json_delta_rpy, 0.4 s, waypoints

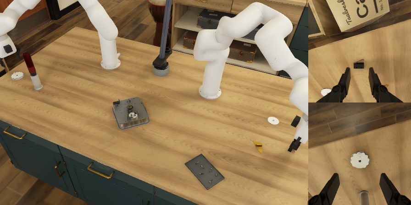R 417 -774 869, -1 0 -100, -97 26 1, 85. L 300 787 825, 0 -3 -100, 96 -28 0, 42. Camera 1240 533 1739, -67 -31 -68, -43 90 0

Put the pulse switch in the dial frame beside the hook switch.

{"right": {"position": {"x": 0.0, "y": 0.0, "z": 0.1}}, "left": {"position": {"x": -1.9, "y": 0.4, "z": -36.3}, "rotation": {"roll": 1.0, "pitch": -0.3, "yaw": 0.4}}}
